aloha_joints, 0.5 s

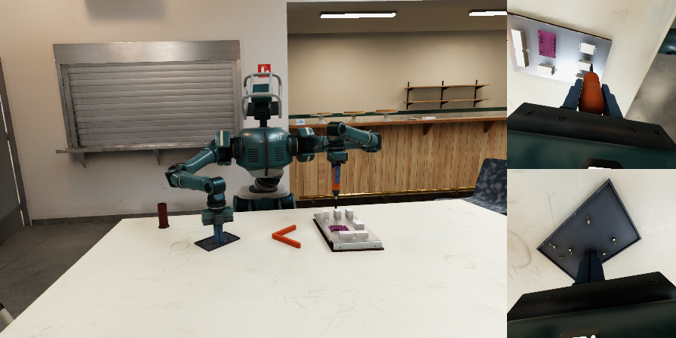R joints 68 39 -72 83 -107 92 -153, 525 -228 15, 0 0 -100, -24 97 0, 2. L joints 93 62 -75 118 -80 105 -36, 384 263 194, 0 0 -100, -100 5 0, 34. Torso joints 293. Base. Camera 1565 -147 467, -98 6 -18, 6 100 -4
[1.625, 1.087, -1.314, 2.059, -1.403, 1.828, -0.628, 0.31, 1.190, 0.687, -1.257, 1.450, -1.864, 1.600, -2.670, 0.01, 0.293, 0.000, 0.000, 0.000]

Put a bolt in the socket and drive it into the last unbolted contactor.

[1.626, 1.087, -1.313, 2.058, -1.399, 1.830, -0.627, 0.00, 1.232, 0.692, -1.238, 1.475, -1.831, 1.652, -2.651, 0.00, 0.293, 0.000, 0.000, 0.000]
